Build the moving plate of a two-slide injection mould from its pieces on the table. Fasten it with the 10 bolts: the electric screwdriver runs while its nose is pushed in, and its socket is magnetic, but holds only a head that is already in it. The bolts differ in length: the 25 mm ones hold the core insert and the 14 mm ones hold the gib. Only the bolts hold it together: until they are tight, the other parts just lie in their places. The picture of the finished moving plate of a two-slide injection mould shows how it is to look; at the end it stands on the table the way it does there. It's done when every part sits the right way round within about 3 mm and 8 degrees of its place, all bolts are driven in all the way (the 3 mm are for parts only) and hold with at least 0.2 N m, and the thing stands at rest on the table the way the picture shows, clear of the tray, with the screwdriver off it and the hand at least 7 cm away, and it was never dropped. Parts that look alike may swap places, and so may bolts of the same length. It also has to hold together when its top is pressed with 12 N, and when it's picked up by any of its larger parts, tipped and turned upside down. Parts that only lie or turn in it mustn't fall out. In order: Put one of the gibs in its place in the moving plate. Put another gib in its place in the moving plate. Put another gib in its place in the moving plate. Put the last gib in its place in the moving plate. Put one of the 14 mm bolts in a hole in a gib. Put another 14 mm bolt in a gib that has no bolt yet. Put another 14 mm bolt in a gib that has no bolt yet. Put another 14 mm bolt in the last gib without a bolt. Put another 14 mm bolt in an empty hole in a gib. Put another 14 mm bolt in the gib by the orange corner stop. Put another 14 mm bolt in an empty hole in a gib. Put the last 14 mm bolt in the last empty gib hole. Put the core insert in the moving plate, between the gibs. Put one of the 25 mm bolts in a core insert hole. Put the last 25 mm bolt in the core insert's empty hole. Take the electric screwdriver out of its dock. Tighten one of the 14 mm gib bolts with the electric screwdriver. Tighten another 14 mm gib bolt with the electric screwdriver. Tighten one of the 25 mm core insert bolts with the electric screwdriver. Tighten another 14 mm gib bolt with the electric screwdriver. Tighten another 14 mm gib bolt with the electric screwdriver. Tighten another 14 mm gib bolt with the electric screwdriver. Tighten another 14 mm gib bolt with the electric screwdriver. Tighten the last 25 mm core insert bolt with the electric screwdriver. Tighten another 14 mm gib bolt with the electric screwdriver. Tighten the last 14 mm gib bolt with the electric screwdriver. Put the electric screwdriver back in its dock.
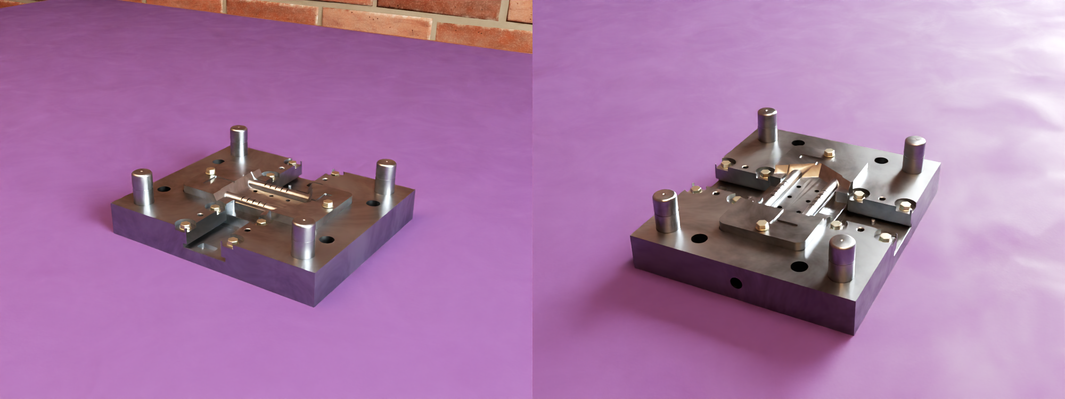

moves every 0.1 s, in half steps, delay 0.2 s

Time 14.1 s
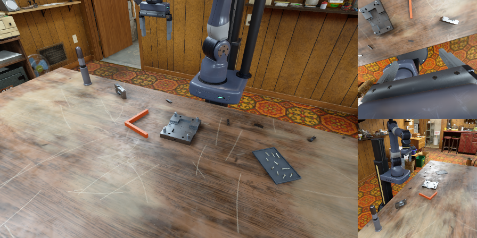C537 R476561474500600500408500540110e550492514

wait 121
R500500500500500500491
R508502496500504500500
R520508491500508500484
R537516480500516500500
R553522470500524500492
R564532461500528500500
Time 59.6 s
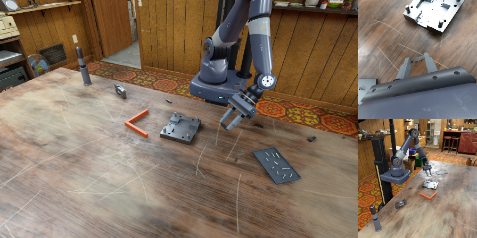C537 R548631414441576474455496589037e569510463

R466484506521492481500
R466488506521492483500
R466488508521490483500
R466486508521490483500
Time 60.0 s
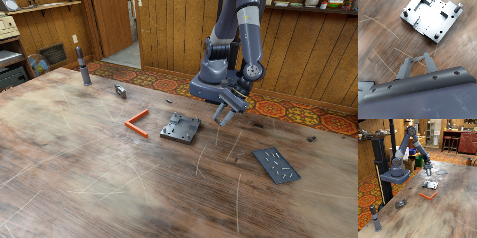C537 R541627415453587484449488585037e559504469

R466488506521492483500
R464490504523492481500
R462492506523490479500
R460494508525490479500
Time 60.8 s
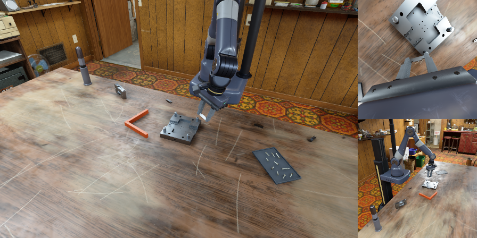C537 R525623417481597513433477570037e543504468

R456500510527488477500
R458502510527488477500
R458504508527490479500
R458506508527490479500
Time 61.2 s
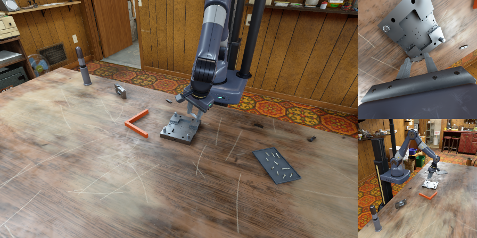C537 R516622419495595531423477560037e535509461

R456508508527490479500
R454510508527490479500
R456512508525488479500
R460516508523490479500
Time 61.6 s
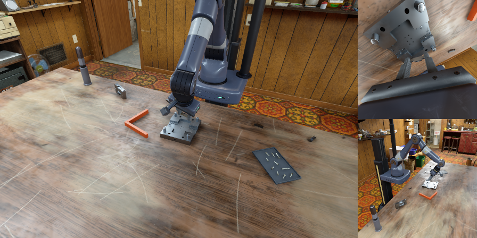C537 R507624420507586550415479549037e525519452

R466522508521492483500
R476524507517494487500
R486520505510494492500
R494516502504496496500
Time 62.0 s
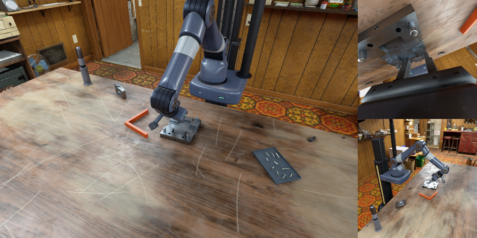C537 R498627421516574565409485539037e517533444

R498512502
R500508502
hold
hold
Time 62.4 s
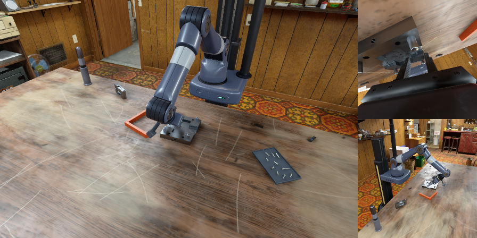C537 R496631421517570570408486536037e514539441

hold
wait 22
R500502502
R500504502
R500504504
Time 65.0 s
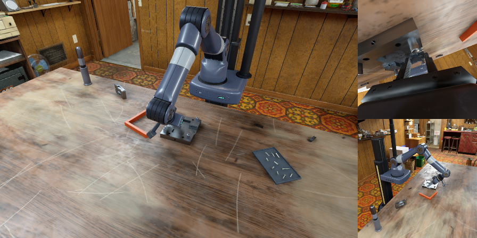C537 R496632421517570569408486536037e514539441

R500504504498500502500
R500506504
R502504504
R500502504
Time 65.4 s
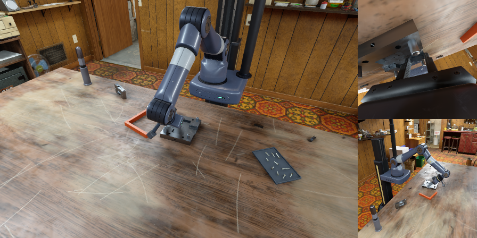C537 R496633422516571569408486536037e514539441

R498500504
R496500504
hold
R498500502500500498500
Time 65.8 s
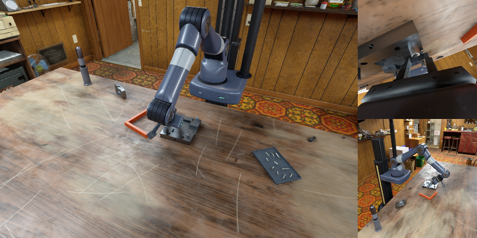C537 R496634422516571569408486536037e514539441

R498500502498500494500
R498500502496500490500
R498500502493498486500
R500500502493498486500
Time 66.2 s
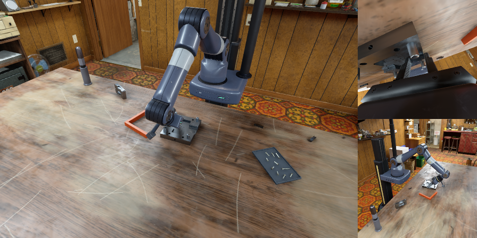C537 R496634422519571568407489536037e514539441

R500500502495500488500
hold
R500498500498500498500
hold
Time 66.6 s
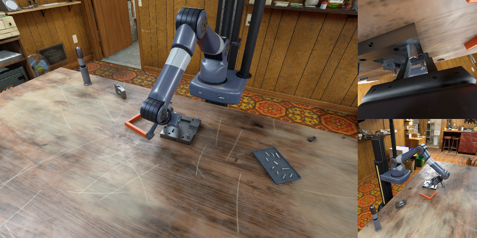C537 R496635422525571566407499536037e511540442

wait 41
R502500502
R502502502
hold
R500502502500500498514
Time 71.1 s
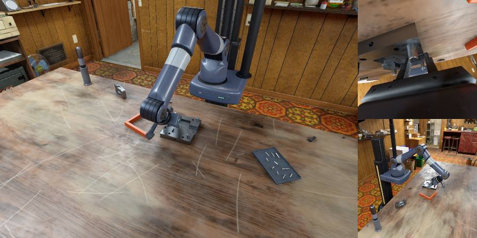C537 R496635422525571565407500536037e511539442

R500502502500500498508
hold
hold
hold
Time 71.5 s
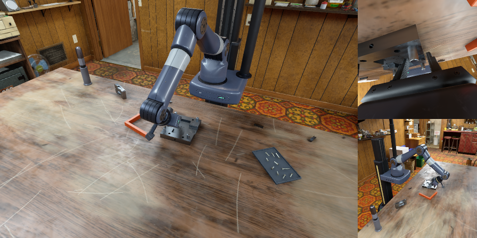C537 R496635422526571566407501536046e511540442

hold
R500498502
R500496502
R502490502
R502482502
R508474502496500502504
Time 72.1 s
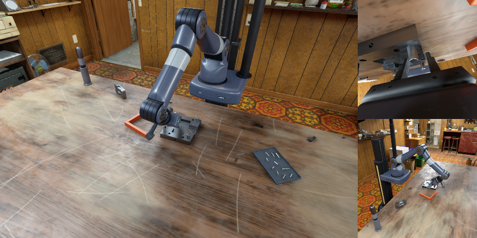C537 R496635422526571566407500536045e511540442

R520466501492502506500
R536464502484502509500
R550468502476502511497
R562472501473504515500
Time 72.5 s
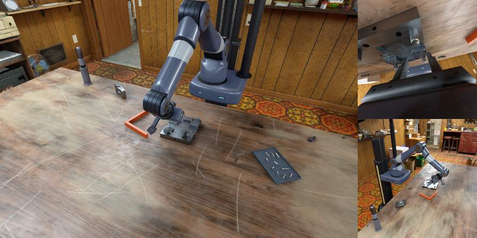C537 R499629422524575562407499537049e514534445

R572478501469504517500
R576484500467504516500
R576486500467504516500
R574488499469506517500
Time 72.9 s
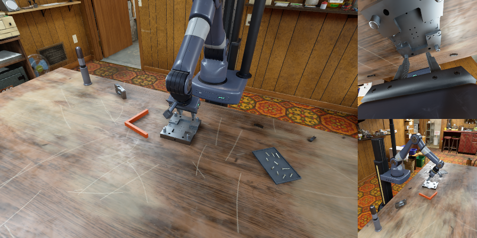C537 R513624423516589544408497539046e525518454

R576490500467506518505
R576494502467504516500
R576494502467504516500
R574496501469504517500
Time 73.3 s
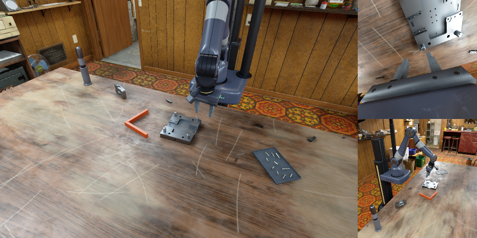C537 R530622423505598520410495543051e538505467

R574498501469504517500
R572500501471504515500
R566502501473502513500
R558502499474502511503
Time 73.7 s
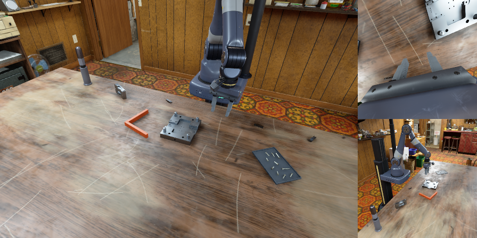C537 R546622423492600496412494547051e548499478

R550502500476504511500
R546502502478504509500
R544504502480502509495
R540504500482502509500
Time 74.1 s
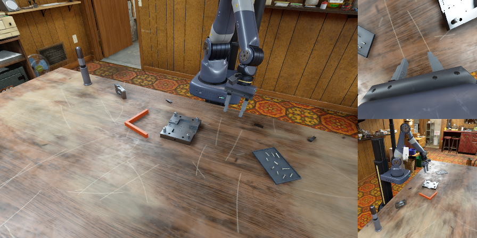C537 R559622423482596478413495550054e556497483

R538506500482504509500
R540508502482504509500
R542510504482502509500
R546510504480502509500
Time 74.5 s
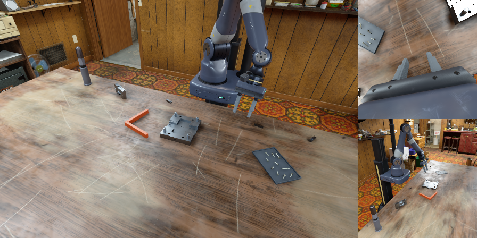C537 R568623423475590465415496552049e562498483

R550512502476502511500
R554516500476504511500
R554522500476504511500
R546526500478502511500
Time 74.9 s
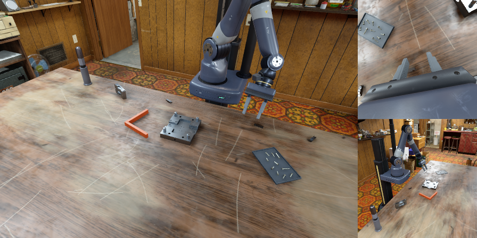C537 R579626423467581452415498553049e573501481

R532526501482502509500
R520522501490502504500
R508518502
R500510502498500500500
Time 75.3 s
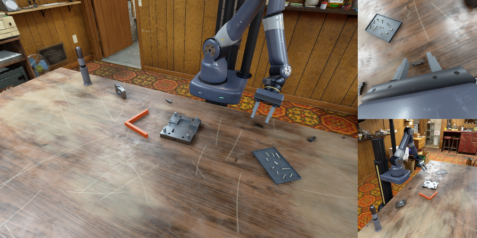C537 R588632423461571442417499555049e589510477

hold
hold
hold
hold
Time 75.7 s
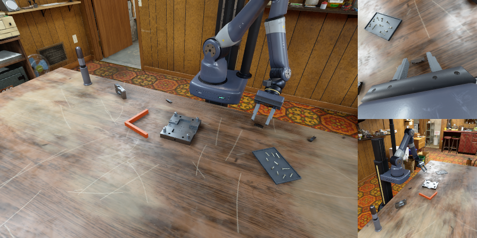C537 R589634424460570441417500556049e592512476

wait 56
R500504500
R500512500
R502516500
R500514500
R500510500
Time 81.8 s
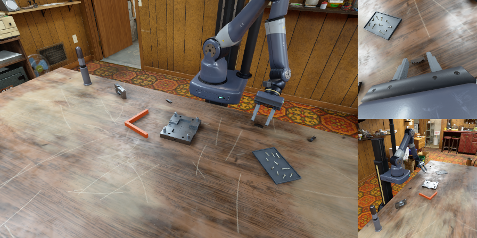C537 R589635423460570441417500556049e593513475

hold
hold
R498498502502500498460
R498498502502500498460
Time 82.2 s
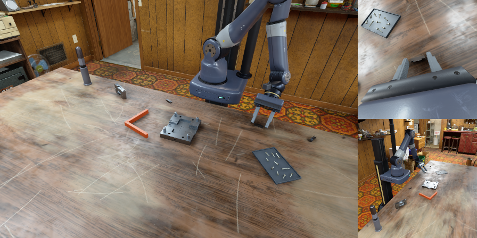C537 R589637423460570441417500556049e595515474

R498500500500500500460
R498500500500500500490
R498500500500500500490
R498500500500500500490
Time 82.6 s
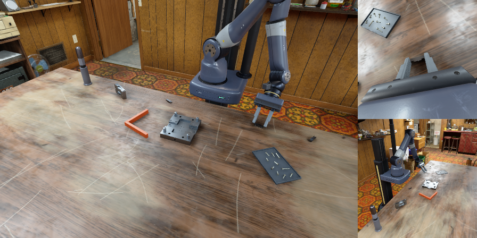C537 R589637423461571441417500556038e594515474

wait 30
R498494500
R498488500
R492478500504500498500
R484472501508500496500
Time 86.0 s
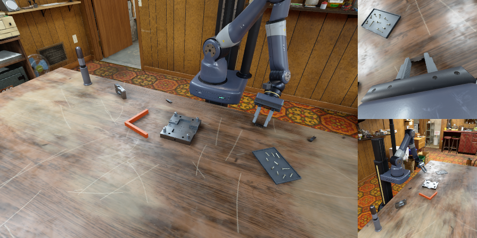C537 R589636423461571441417500555037e594514474

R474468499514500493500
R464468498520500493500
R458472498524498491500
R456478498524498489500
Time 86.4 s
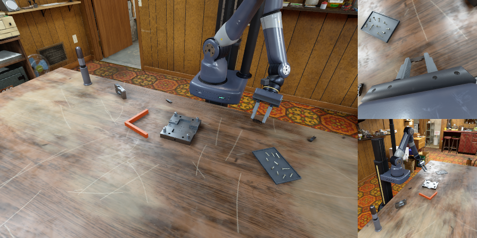C537 R585630423463577447417498555037e586508477

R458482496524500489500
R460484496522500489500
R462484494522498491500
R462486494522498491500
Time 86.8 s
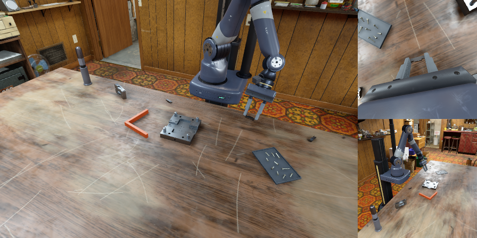C537 R576626422470588462416495554038e572502479

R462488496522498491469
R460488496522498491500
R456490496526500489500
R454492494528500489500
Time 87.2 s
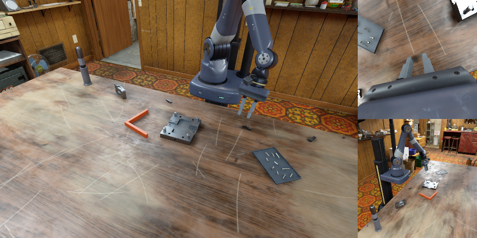C537 R568623421477594477415492552027e563499480

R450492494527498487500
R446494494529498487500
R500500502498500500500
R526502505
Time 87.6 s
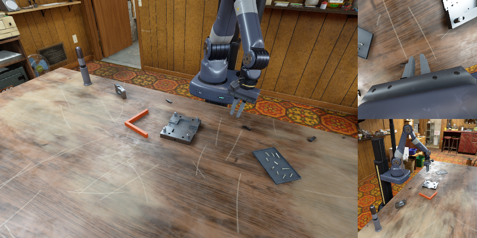C537 R557621419486599497414490550011e556500477

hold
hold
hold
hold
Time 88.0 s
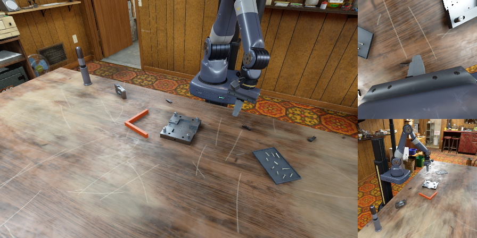C537 R559622419485599494414490551000e556500477

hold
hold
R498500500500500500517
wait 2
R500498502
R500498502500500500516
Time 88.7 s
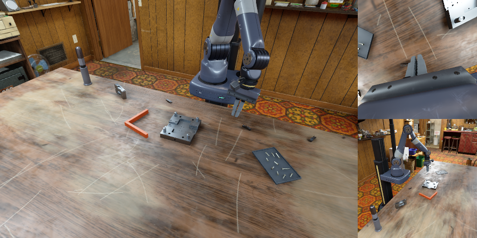C537 R559622419485599494414490550009e556500477

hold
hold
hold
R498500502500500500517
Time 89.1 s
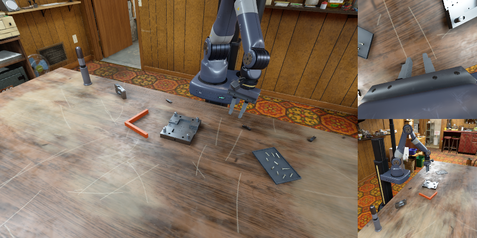C537 R559622419485599494414490550033e556500477

hold
hold
hold
hold
